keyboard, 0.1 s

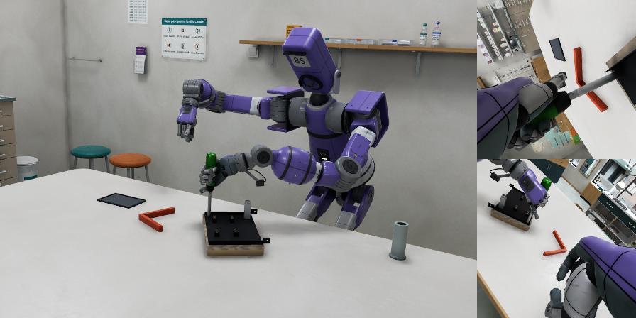R -174 360 1771, 0 100 -1, -17 -1 -99, 6, tips 18 32 106, 18 62 108, 7 43 74, -10 40 66. L -106 420 1408, -64 33 -69, 70 -10 -70, 0, tips 65 -95 79, 21 -31 72, 5 -28 60, -10 -25 53. Base. Camera 1324, 1 23 97, 100 -4 0

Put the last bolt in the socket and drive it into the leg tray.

R> x1 L> a1 r1
